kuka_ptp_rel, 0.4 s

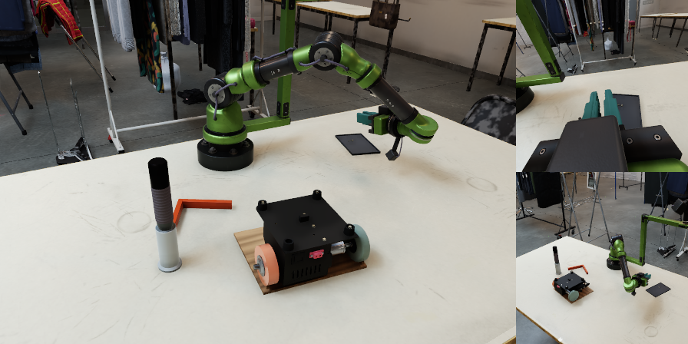R joints -37 59 14 72 -85 -139 91, 164 377 129, -98 1 -20, 0 100 6, 12. Camera 999 -427 557, -77 42 -49, 47 88 2

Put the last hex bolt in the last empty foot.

PTP_REL {A1 -12.44, A2 1.33, A3 -2.53, A4 -8.27, A5 -11.16, A6 -2.26, A7 -7.06}
